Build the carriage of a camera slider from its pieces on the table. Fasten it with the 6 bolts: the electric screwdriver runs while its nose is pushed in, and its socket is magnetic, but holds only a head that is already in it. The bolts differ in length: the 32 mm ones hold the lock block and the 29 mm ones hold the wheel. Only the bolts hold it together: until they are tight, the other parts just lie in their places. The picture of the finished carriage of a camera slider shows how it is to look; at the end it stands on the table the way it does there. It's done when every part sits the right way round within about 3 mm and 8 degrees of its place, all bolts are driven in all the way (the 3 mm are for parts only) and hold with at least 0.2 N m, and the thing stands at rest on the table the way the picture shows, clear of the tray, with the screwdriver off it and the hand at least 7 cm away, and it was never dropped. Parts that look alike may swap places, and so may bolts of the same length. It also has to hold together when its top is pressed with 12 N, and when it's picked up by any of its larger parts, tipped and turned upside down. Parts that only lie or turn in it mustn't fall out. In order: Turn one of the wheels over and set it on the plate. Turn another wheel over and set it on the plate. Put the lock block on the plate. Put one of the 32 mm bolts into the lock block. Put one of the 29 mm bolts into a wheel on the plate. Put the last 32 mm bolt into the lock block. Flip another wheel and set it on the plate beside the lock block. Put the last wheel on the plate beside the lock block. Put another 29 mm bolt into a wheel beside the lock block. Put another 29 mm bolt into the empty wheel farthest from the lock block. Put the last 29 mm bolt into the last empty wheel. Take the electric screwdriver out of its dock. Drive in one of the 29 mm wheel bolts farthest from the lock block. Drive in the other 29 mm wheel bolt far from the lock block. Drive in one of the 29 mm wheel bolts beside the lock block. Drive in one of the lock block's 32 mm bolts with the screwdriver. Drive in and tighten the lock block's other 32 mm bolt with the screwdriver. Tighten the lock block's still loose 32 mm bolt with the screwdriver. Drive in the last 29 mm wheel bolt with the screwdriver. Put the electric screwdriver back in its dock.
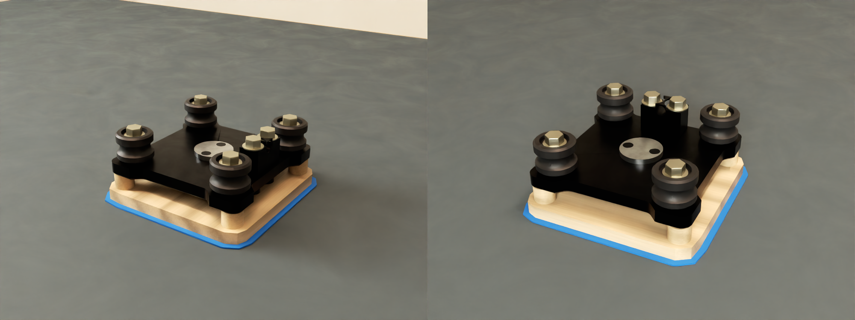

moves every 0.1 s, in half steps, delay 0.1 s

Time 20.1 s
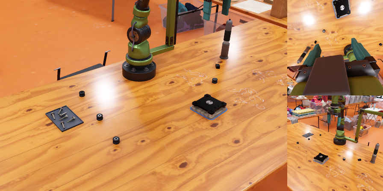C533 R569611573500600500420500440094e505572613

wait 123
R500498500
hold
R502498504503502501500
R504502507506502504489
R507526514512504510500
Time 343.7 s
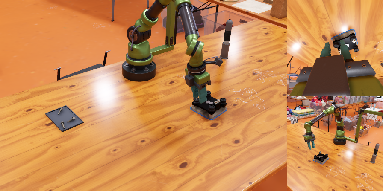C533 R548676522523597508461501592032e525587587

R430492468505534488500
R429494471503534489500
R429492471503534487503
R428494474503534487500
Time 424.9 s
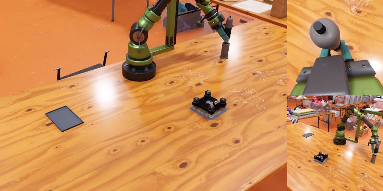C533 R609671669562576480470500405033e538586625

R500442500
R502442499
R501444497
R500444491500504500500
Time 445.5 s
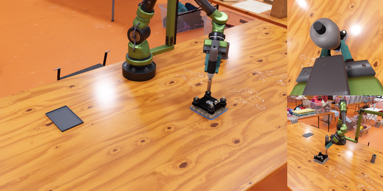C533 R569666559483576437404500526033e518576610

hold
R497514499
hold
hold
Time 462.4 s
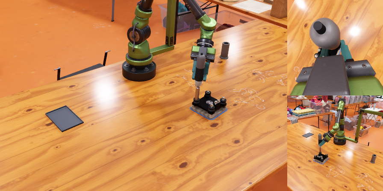C533 R554668546483576438404500527033e512574610

R498496501
R500490500
R500484500
R501474497
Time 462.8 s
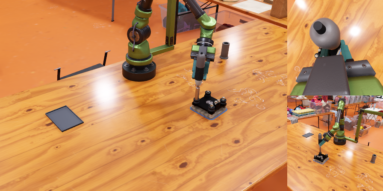C533 R554665546483577438404500527033e511574611

R512474487
R524482477
R535488464
R544492455
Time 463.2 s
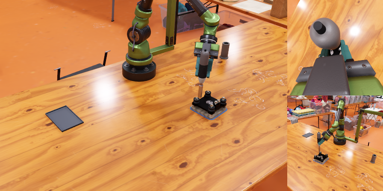C533 R559662541483577438404500527033e513575609

R545496452
R541496457
R527496470
R515496486
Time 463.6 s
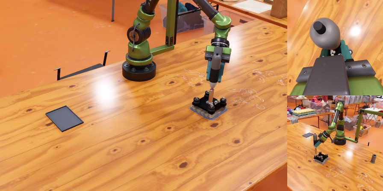C533 R567662532483577438404500527033e521579604

hold
hold
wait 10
R500500500
R500504500
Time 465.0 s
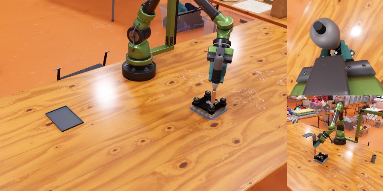C533 R568661531483577438404500527033e521579603

R498506501
R499506503
R499504503
R500504500
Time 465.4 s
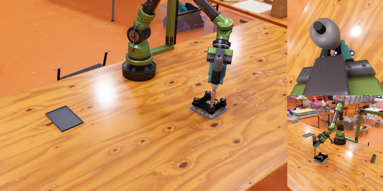C533 R568663531483577438404500527033e522579603

R500502500
R500502500
R500502500
R500502500
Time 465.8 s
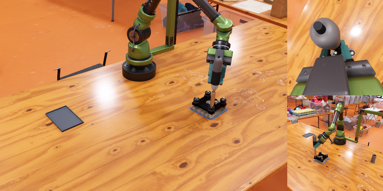C533 R568664531483577438404500527033e522579603

hold
hold
hold
hold
Re505500511
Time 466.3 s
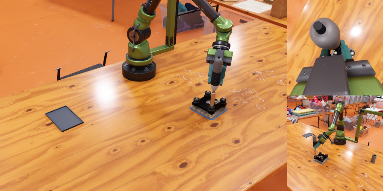C533 R568664531483577438404500527033e522579603

hold
hold
hold
hold
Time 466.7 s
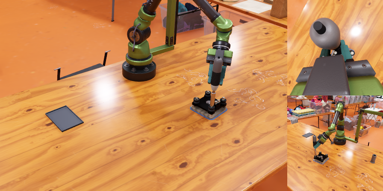C533 R568664531483577438404500527033e523579604

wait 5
R500502500
R500504500
R502506499
R504508498
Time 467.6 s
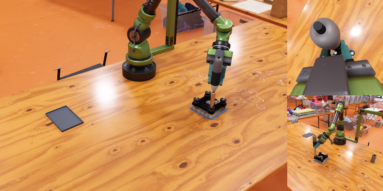C533 R568664531483576438404500527033e523579604

R504508498
R501508497
R498510501
R500510500
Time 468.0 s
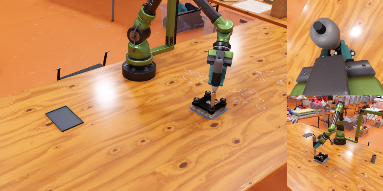C533 R568665531483577438404500527033e524580604

hold
R496508497
hold
hold
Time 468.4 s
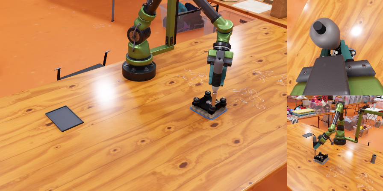C533 R569665531484577438404501526033e523580604

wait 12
R495504498
R495498498
R496494497
R497492499
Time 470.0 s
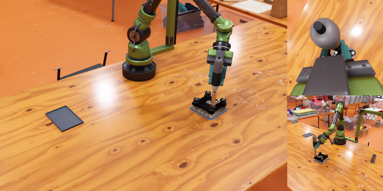C533 R568664531483577438404501526033e523579604

R499492498
R500490500
R500486500
R500482500
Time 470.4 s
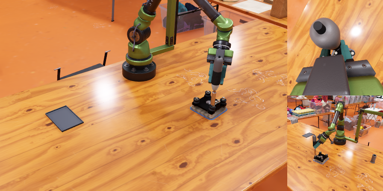C533 R568663531483577438404500527033e522579604

R501486502
R501490502
hold
hold
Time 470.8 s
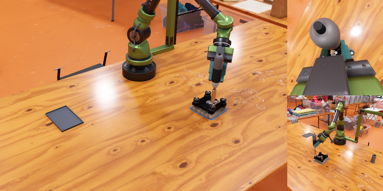C533 R568660531483577438404500527033e522579605

hold
hold
Re506500508
hold
hold
